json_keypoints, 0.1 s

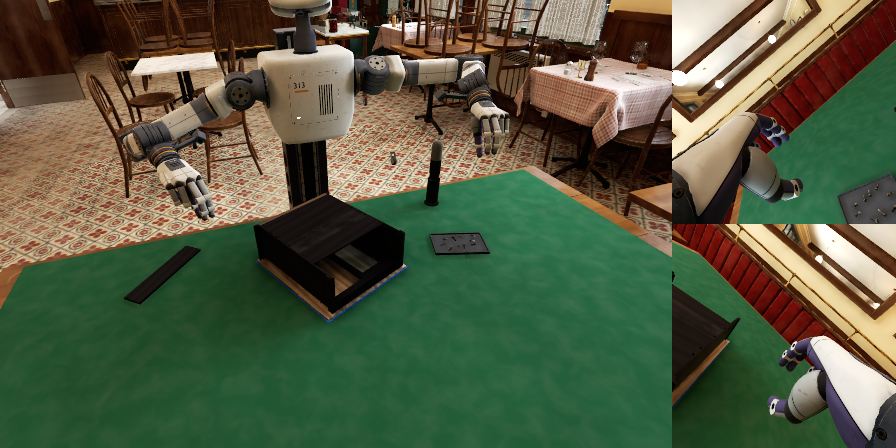R 531 -378 976, 37 16 -92, 84 35 40, 47, tips 15 19 124, 23 81 125, 6 81 125, -10 40 65, -21 39 58. L 558 340 1023, 48 -12 -87, -84 23 -50, 57, tips 15 -10 124, 24 -83 125, 6 -83 125, -10 -40 66, -21 -39 60. Base. Camera 1360 -293 1441, -80 22 -55, 29 95 -4
{"right": {"points": [486.2, -396.8, 1086.2, 502.5, -389.8, 962.9, 559.0, -366.2, 989.8], "thumb": [15.5, 19.3, 123.9], "index": [23.1, 81.0, 125.3], "middle": [6.2, 81.2, 124.6], "ring": [-9.7, 39.9, 64.6], "little": [-21.0, 38.8, 58.2]}, "left": {"points": [500.0, 355.1, 1127.2, 525.6, 349.0, 1004.0, 590.2, 331.5, 1042.5], "thumb": [15.1, -10.5, 124.4], "index": [23.6, -82.6, 125.4], "middle": [6.4, -82.7, 125.2], "ring": [-10.1, -40.2, 66.1], "little": [-20.9, -39.0, 59.6]}, "base": [0.0, 0.0, 0.000]}

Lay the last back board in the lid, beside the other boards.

{"right": {"points": [476.2, -428.8, 1053.7, 474.3, -429.2, 926.7, 543.5, -391.5, 952.6], "thumb": [15.2, 7.8, 124.3], "index": [23.4, 85.8, 125.4], "middle": [6.1, 86.1, 125.0], "ring": [-9.7, 40.0, 65.8], "little": [-21.0, 38.9, 59.4]}, "left": {"points": [500.2, 355.0, 1126.9, 525.9, 349.0, 1003.7, 590.4, 331.4, 1042.1], "thumb": [15.3, -9.9, 124.4], "index": [24.1, -82.2, 125.4], "middle": [6.4, -82.8, 125.2], "ring": [-10.2, -40.3, 66.1], "little": [-21.3, -39.5, 59.2]}, "base": [0.0, -0.1, 0.000]}
